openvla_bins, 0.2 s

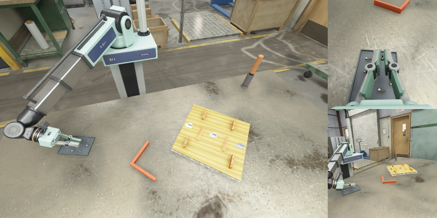R -402 155 681, 92 29 25, -2 70 -72, 6. Base. Camera 670, -1 -64 -77

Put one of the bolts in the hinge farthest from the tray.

159 123 120 89 104 122 10 128 128 128
